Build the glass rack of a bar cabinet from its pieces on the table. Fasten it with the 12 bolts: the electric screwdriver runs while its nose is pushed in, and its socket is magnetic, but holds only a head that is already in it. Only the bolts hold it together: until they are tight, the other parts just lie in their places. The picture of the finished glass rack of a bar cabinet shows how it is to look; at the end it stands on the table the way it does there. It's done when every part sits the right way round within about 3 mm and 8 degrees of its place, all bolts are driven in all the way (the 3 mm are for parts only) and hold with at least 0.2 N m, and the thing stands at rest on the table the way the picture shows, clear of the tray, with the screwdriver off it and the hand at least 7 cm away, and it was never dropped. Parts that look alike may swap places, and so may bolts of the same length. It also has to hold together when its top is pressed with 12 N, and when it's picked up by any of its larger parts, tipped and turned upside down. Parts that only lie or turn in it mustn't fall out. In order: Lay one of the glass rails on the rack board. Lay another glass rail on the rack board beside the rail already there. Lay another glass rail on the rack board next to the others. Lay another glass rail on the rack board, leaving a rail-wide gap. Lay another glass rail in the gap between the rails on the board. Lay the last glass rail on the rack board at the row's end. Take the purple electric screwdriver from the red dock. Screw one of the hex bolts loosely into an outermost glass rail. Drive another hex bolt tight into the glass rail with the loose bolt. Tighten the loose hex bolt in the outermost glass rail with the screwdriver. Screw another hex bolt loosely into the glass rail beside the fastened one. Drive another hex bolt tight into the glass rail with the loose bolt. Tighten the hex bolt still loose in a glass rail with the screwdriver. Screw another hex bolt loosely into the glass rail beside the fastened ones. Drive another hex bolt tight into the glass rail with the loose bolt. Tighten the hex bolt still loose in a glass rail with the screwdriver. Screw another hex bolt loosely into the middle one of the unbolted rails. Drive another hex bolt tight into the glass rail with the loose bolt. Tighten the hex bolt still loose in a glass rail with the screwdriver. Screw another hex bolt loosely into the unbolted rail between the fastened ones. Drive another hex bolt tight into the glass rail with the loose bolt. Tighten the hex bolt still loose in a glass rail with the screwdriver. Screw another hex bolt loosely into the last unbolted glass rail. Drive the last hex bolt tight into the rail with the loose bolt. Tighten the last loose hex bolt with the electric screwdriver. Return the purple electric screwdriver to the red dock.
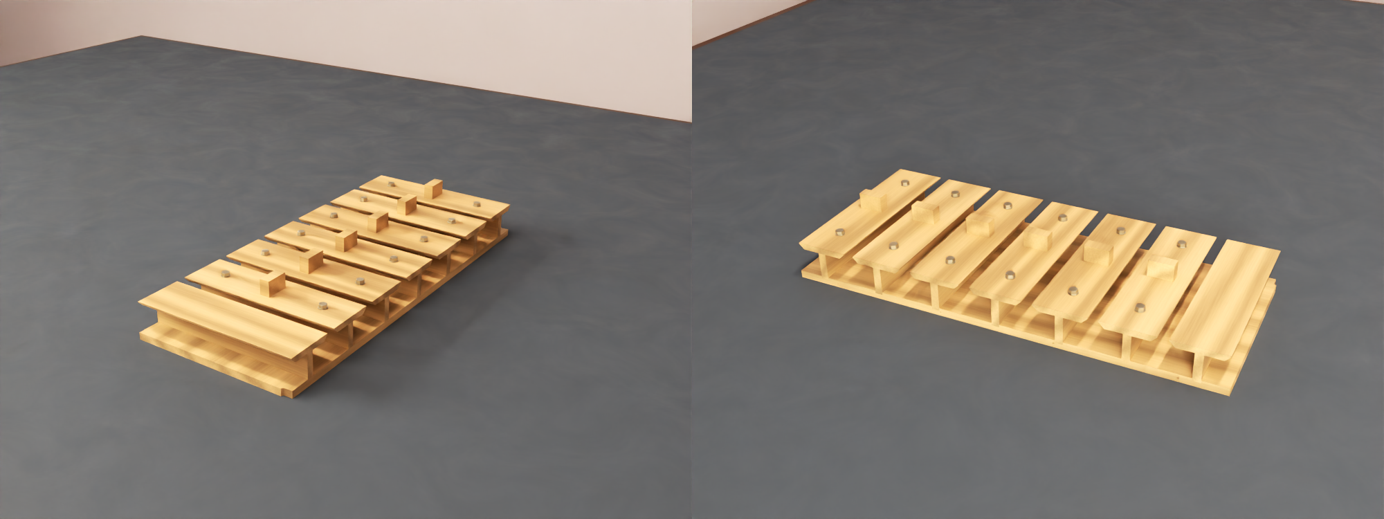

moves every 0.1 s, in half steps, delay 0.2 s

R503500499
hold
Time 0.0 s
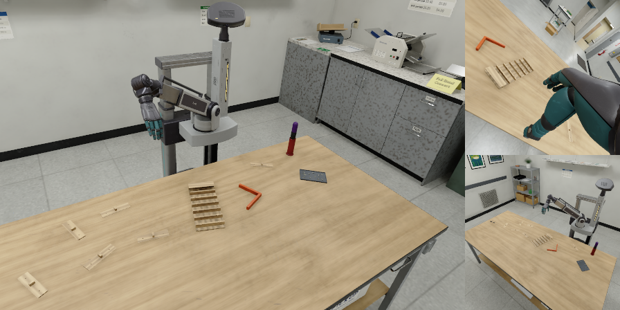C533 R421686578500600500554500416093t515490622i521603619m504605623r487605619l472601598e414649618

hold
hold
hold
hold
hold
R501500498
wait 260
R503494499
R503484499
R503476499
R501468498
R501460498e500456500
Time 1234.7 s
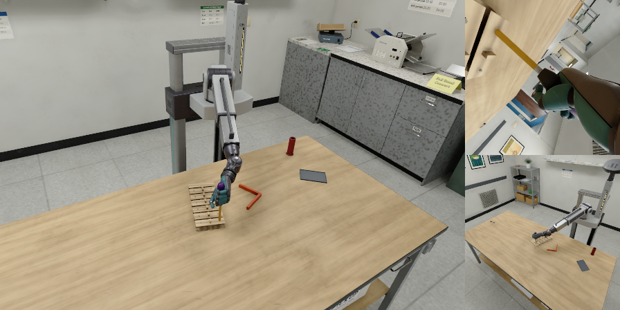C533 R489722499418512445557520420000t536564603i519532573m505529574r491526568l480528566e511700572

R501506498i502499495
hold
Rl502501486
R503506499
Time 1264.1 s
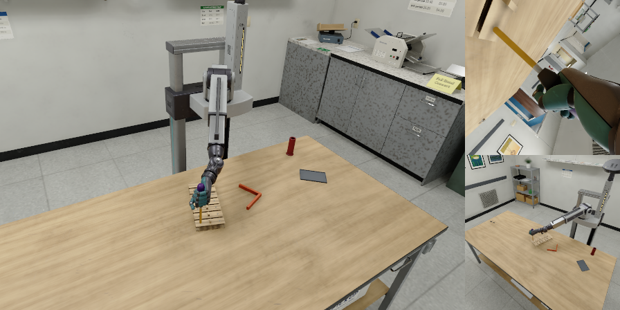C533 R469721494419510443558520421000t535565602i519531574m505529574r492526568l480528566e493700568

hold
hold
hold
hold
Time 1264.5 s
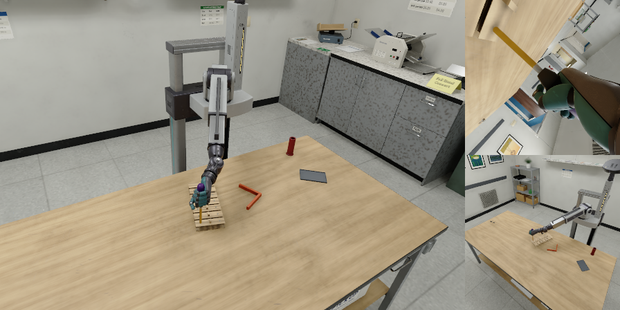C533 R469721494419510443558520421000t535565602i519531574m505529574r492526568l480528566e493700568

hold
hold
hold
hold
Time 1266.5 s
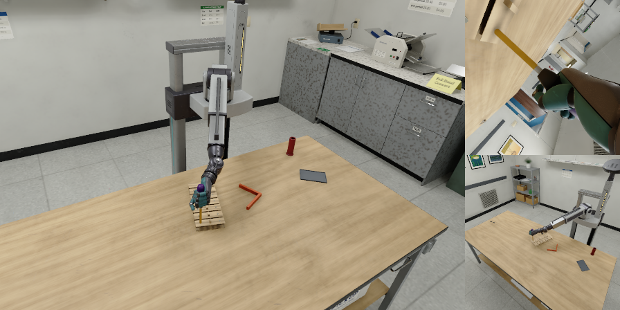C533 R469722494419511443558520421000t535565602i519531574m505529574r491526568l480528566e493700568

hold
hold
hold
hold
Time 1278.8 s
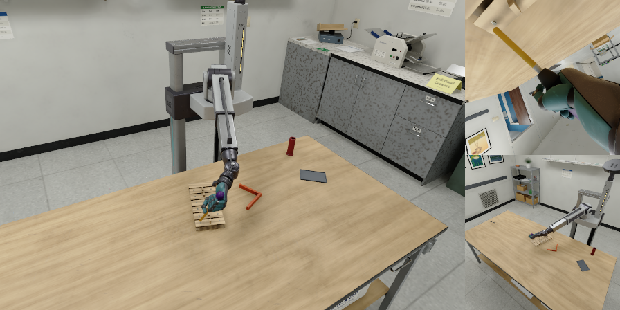C533 R484718488422487439545556431000t536565601i519531574m505529574r491526568l480528566e509700560

hold
hold
hold
Rr499500494
hold
hold
hold
Rl503501486
hold
hold
hold
Ri501498495l502501486
hold
Rt499502499
hold
Rr500501494
hold
hold
Ri500499495
Rt498501500
hold
Ri501499495
Rt498501500
hold
Rt497502500
Rt497502499
hold
Rt497503498
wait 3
Rt497503499i501500495
hold
hold
Rr501500494
R500492500
R501470503t498503498i502499495
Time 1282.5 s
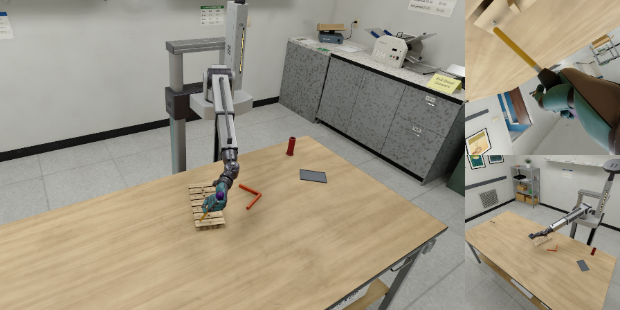C533 R484718488422487439545556431000t534565602i519532573m505529574r492526568l480528566e509700560

R507450509501502498500r500500494
R522440531502504496500
R537444552500504496500
R547462569498504495500
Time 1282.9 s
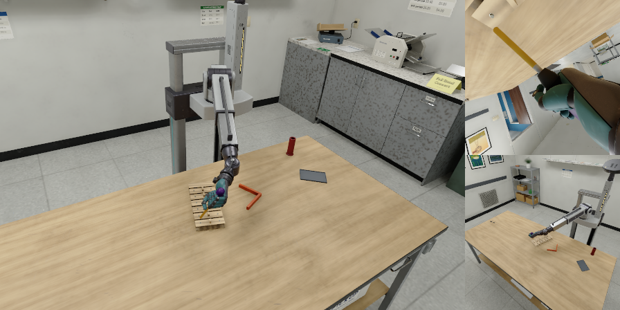C533 R485711489422487439545556430000t535565602i519532573m505529574r492526568l480528566e511691563

R552482578499506493500
R555492581500508494500r499500494
R558494580500506494500
R558494580499506493500t497503499l501501486
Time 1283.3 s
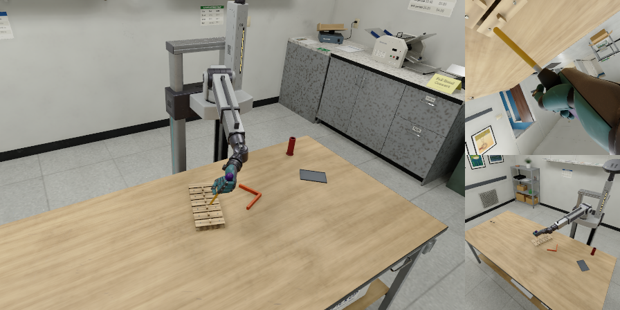C533 R496704505419490442545553428000t535565602i519532573m505529574r492526568l480528566e521686579

R555494581499506493500i501498495
R555494581498504495500
R557494582498504495500l502501486
R557494582500504494500
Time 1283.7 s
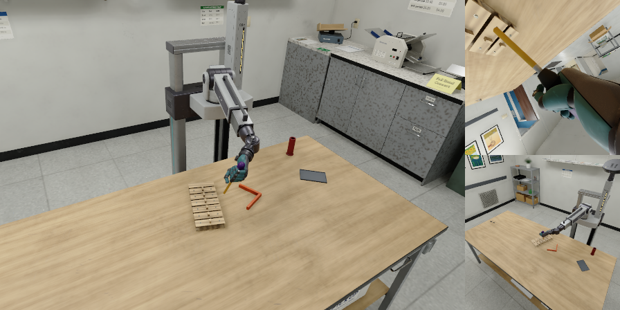C533 R508703524417493445545551426000t535565602i519532574m505529574r491526568l480528566e531684595

R555494581500502494500
R553494581498502495500t497503498r500499494
R556492579498502495500
R563492572499502493500
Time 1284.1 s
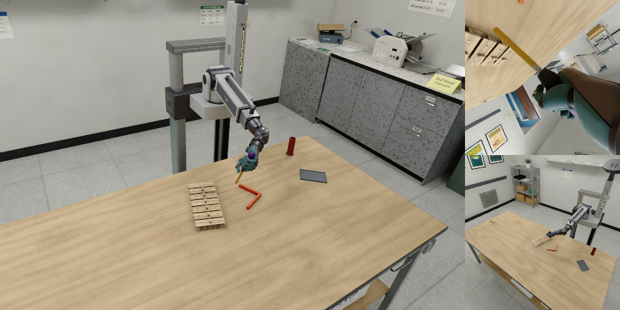C533 R520701542416496446546548425000t535565602i519531574m505529574r491526568l480528566e540682612

R571494564499500493500t498503498
R578494558496498494500
R579494554496498494500l503501486
R580492557497498492500i502499495
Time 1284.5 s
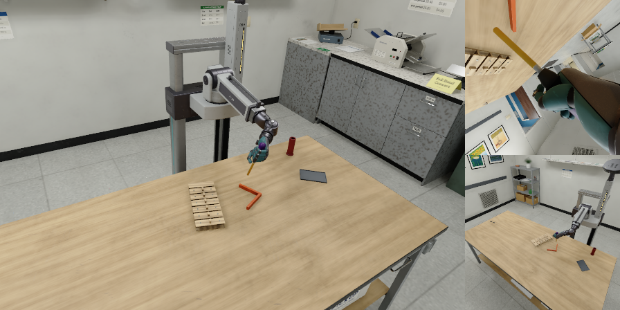C533 R534700558416498445548544425000t535565601i519531574m505529574r491526568l480528566e550680626

R578492558499498493500r501500494
R577492560498496495500
R575494564496496494500t498503499l502501486
R572494567497496492500
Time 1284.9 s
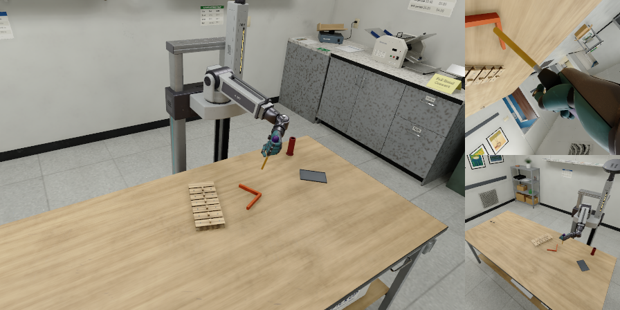C533 R552698572418500443552540425000t535565601i519531574m505529574r492526568l480528566e562679637

R569494570499496493500r500500494
R563494572498496495500t498503498
R560494575498494495500t499501500
R558494578499494493500t499500500r499500494
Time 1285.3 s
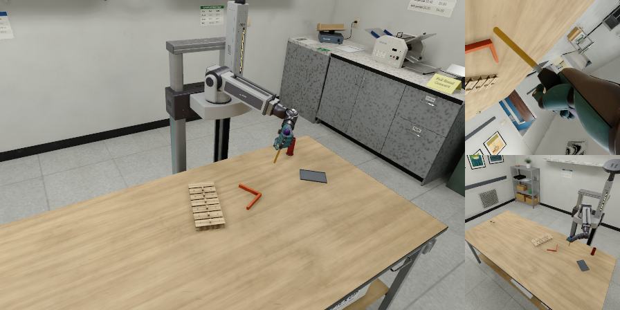C533 R567697587420502440557536426000t535565602i519531574m505529574r492526568l480528566e572678651

R556496579499496493500
R553494581499496493500i501499495
R550494583499494493500
R544492587498494495500r500501495
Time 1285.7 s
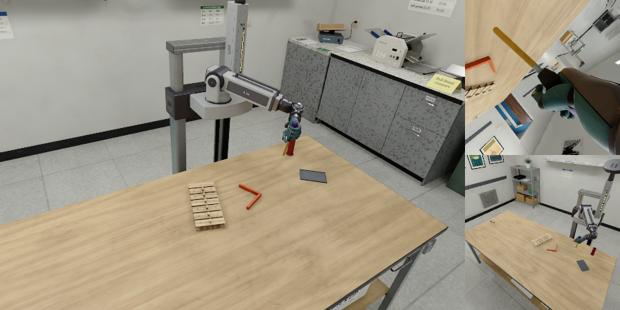C533 R580696605423504436562532428000t536564602i520531574m505529574r492526568l480528566e580677667

R539492588499496493500
R534494590499496493500
R529494592499496493500
R522494593499498493500i500499495
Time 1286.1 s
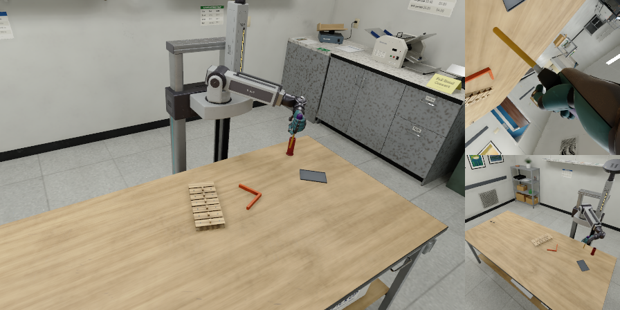C533 R589695625427507432566528431000t536564602i519531574m505529574r492526568l480528566e584676684

R517494594497498492500
R511492593497498492500
R505496582499500493500
R504512554
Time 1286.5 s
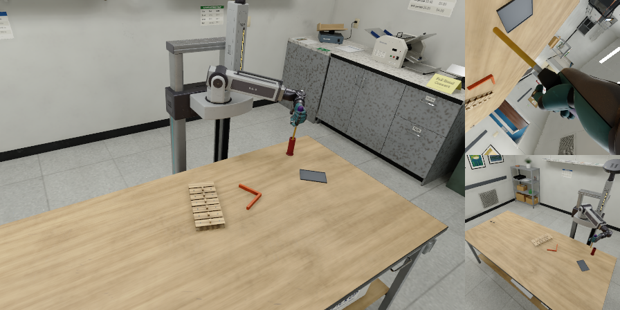C533 R594693646429508430570523432000t536564602i519531573m505529574r492526568l480528566e585675701

R504522528
R503514508501502498500
R500504500
R499500497
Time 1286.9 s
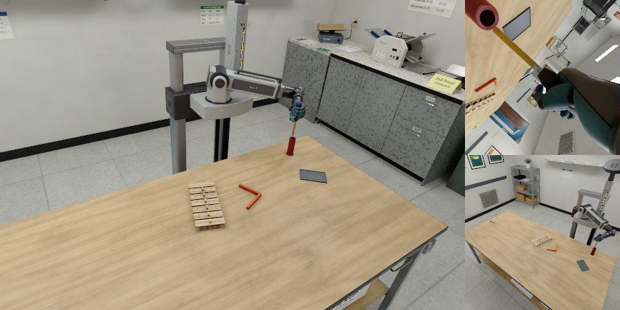C533 R595696657430509430571521432000t536564602i519531573m505529574r492526568l480528566e586677708

hold
hold
hold
Rr500500495
hold
hold
Ri501500495
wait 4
Rt498502499
hold
Rr500499494
Rt497503499
hold
Ri502499496
hold
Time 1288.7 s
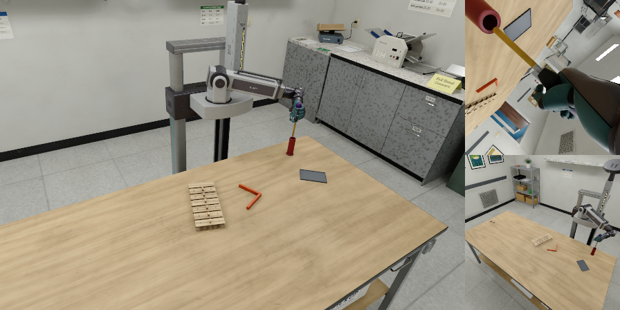C533 R595696657429510430570521432000t535565602i519532574m505529574r492526568l480528566e586678708

Rl501501487
Rt497503498r499500495
hold
R501508498501500498500
R503520499499500497500r500500495l502501486
R503536499
R501552498
R499564497t497503499
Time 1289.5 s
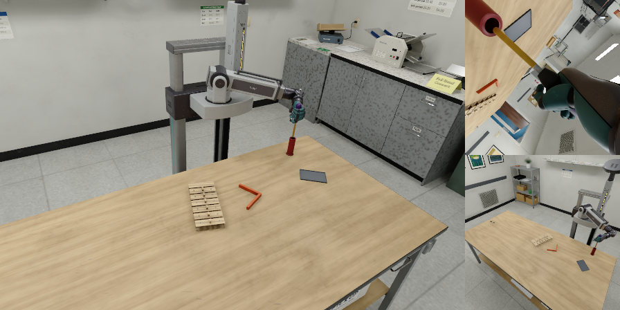C533 R595700657429509430570519432000t535565602i519532574m505529574r491526568l480528566e587682708

R499570497i501499495
R499564497l502501486
R501552498
R499540497
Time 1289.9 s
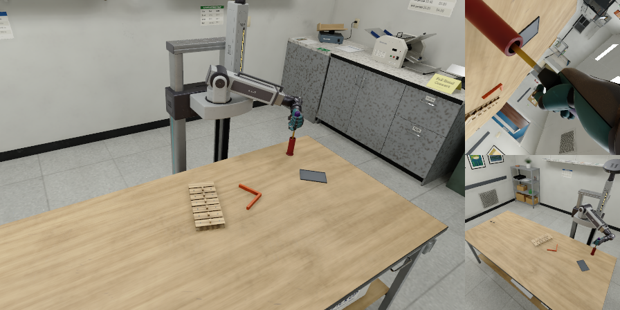C533 R595714657429509430570519432000t535565602i519532574m505529574r491526568l480528566e588694708

R499530497i501498495l503501486
R500516496
Rt497503498
Rt498502499r500501495l502501486
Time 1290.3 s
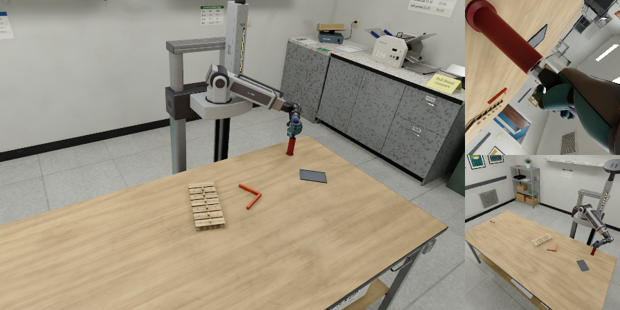C533 R595723657429509430570519432000t535565602i519531574m505529574r491526568l480528566e588700708

Rt499501499
hold
Rt500501500
Rt499501500
hold
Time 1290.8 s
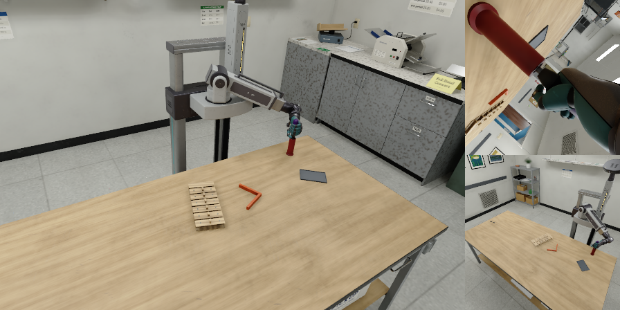C533 R595723657429510430570519432000t536564603i519531573m505529574r492526568l480528566e588700708

hold
Ri501499495
hold
hold
Rr500500495
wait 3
Ri501500496
R499502497
R499506497
R502506496
R502506496
R499508497r500499495
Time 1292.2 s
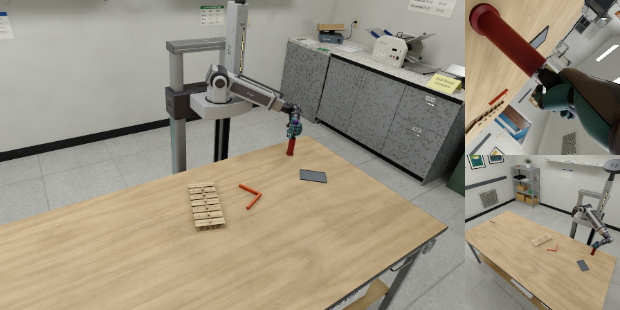C533 R595724657429509430570519432000t536564603i519532574m505529574r492526568l480528566e588701708

R499508497
R499508497l501501486
R499508497
Rt498502499
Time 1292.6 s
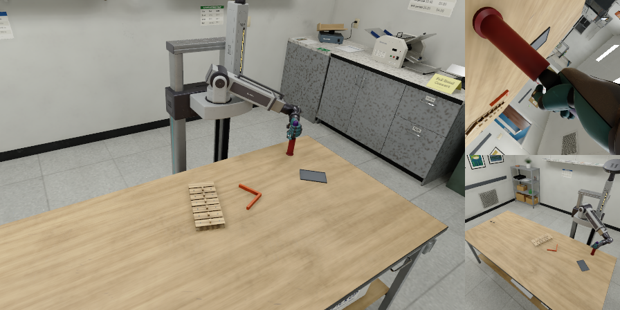C533 R595726657429510430570519432000t536564603i519532574m505529574r492526568l480528566e588702708

Rl502501486
hold
Rt497503498
hold
R499500497t499501500i500500501r500501500l502501499
Rt499493507i501501515m500501507r500500502
Rt495474517i502521539m500512527r499501515l501501503
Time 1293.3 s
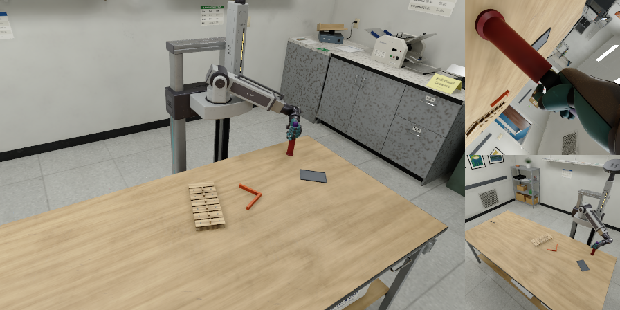C533 R595727657429510430570519432000t535565602i519532574m505529574r492526569l480528567e588703708

Rt489449521i505551546m499540545r497526544l497513525
Rt482440514i503567532m499562541r495558550l492542536
Rt487459505i501552509m499558522r497569533l491564526
R499500497500500500500t489471497i498527497r499554508l493558506
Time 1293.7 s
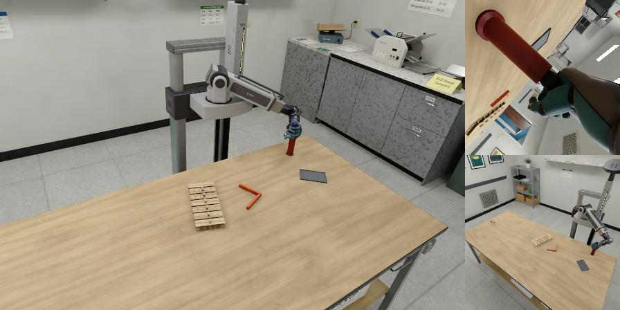C533 R595727657429510430570519432036t526519624i523576622m504564619r489549613l477541594e588703708

Ri498510497m500517499r500528497l499535493
Ri499504499m500510499r500512497
Rr500505498l501505497
R502500501t500499500
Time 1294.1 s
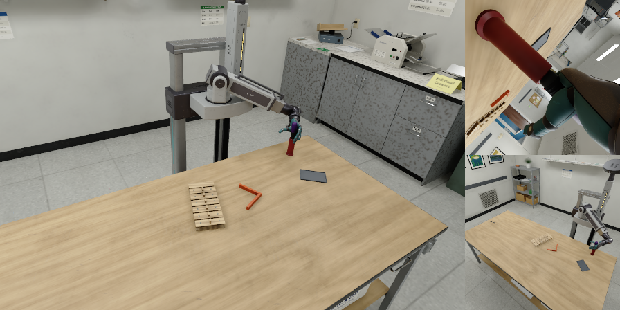C533 R595727657429510430570519432093t515491622i521603619m504602623r487603620l472600599e588703708

R514498512
R529496525
R542494539
R553492550
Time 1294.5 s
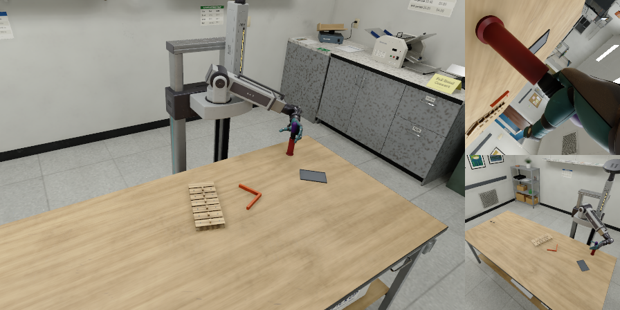C533 R598726660429510430570519432093t515490622i521603619m504605623r488605619l472602598e591703711

R558490554
R557482552
R546458541
R533442529
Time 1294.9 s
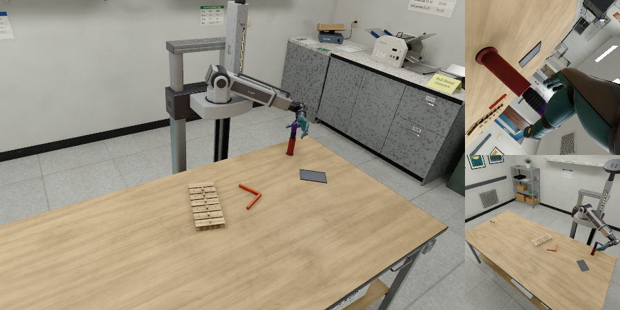C533 R611724672429510430570519432093t515490622i521603619m504605623r488605619l472602598e603701721

R521442517
R512456512
R505476504
hold
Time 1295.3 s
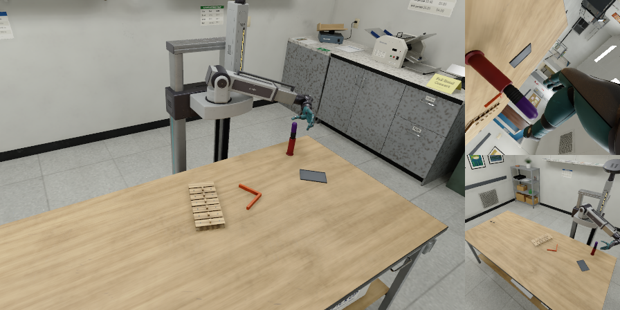C533 R616712678429510430570519432093t515490622i521603619m504605623r488605619l472602598e608692725

hold
hold
hold
hold
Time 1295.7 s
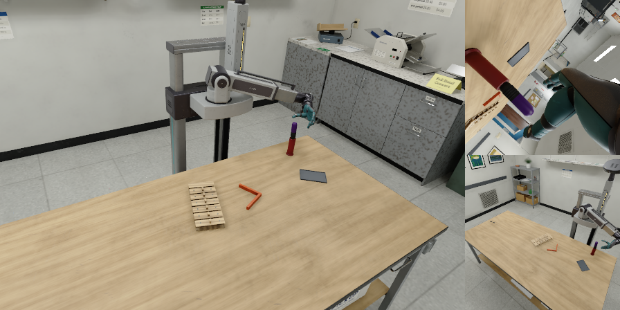C533 R616711678429510430570519432093t515490622i521603619m504605623r488605619l472602598e609691726

hold
hold
hold
hold
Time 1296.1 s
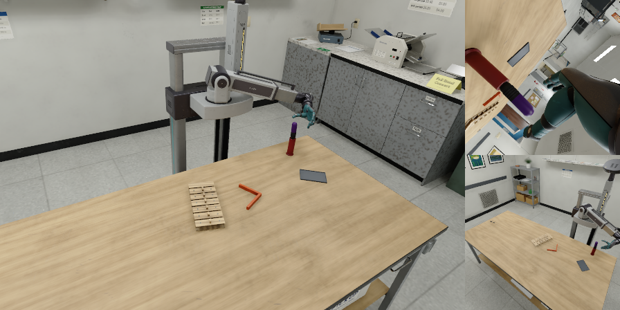C533 R616711678429510430570519432093t515490622i521603619m504605623r488605619l472602598e609691726

hold
hold
hold
hold
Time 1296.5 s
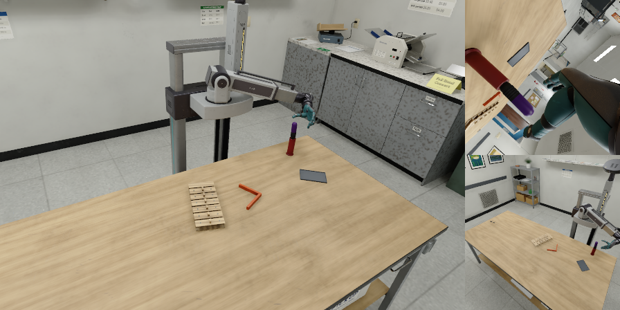C533 R616711678429510430570519432093t515490622i521603619m504605623r488605619l472602598e609691726

done
